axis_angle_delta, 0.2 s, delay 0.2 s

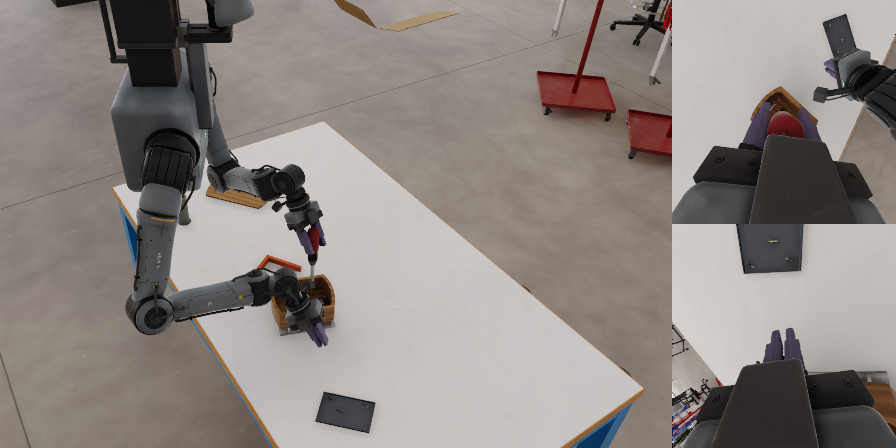R 399 -312 876, 46 -24 -86, -87 8 -49, 8. L 387 -116 1055, 33 -34 -88, -74 -68 -1, 39. Base. Camera 326 -1477 2277, 7 76 -64, 100 -7 3

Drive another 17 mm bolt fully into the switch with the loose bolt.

right position: 1.3 -4.2 -1.3; rotation: 0.27 0.08 -0.96 25.7; gripper: 0.9
left position: 0.0 0.0 0.1; rotation: -0.26 -0.90 0.35 0.1; gripper: 0.0
